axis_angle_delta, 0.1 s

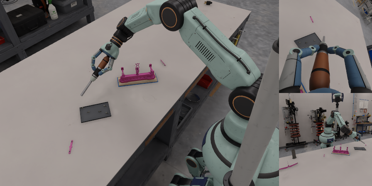R 622 90 179, 10 82 -56, 99 -11 1, 22, tips 0 -27 145, 12 6 142, -15 7 143. Base. Camera -11 582 836, 42 -55 -73, -80 -60 -1

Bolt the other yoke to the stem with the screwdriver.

position: -2.8 -1.3 -3.0; rotation: 0.75 -0.44 -0.50 15.0; gripper: 0.7; thumb: -0.1 3.0 -1.6; index: -1.3 -0.8 -0.9; middle: 2.5 -2.6 -2.6
base: 0.0 0.0 0.0
